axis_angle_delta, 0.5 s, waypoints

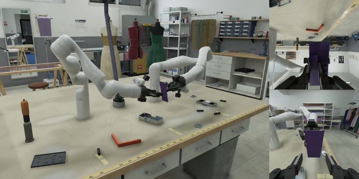R 520 -57 247, 0 98 -21, 100 0 0, 59. L 508 27 249, 0 -97 -23, 100 0 -1, 18. Camera 1424 -866 599, -78 56 -27, 58 81 0

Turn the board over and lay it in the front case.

right position: -0.1 3.6 -0.7; rotation: 0.97 0.25 0.00 1.4; gripper: 5.8
left position: 0.0 0.0 0.0; gripper: 0.0
